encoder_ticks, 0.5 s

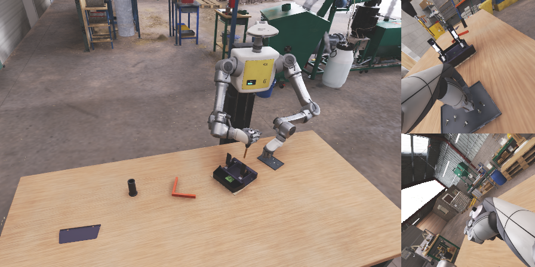R joints 28 17 23 101 86 -82 42, 659 -222 1072, -15 99 -5, 99 15 0, 0, tips 22 61 116, 21 38 77, 6 37 76, -10 33 70. L joints 44 22 -61 99 50 -59 5, 558 -80 783, -8 -4 -100, -36 93 -1, 0, tips 19 -45 122, 20 -57 123, 7 -49 68, -11 -47 60. Torso joints 731. Base. Camera 1684 -879 1892, -78 24 -58, 27 96 4
2367,2237,2312,3202,3027,1113,2528,0,22,61,116,21,38,77,6,37,76,-10,33,70,2543,2303,1358,3172,2620,1379,2105,0,19,-45,122,20,-57,123,7,-49,68,-11,-47,60,731,0,0,2048

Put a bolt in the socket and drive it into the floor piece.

2368,2239,2310,3204,3025,1112,2528,0,23,69,112,22,47,62,6,46,63,-10,44,58,2541,2301,1329,3234,2443,1353,2147,0,19,-48,120,21,-53,121,7,-49,68,-11,-46,60,731,0,0,2048
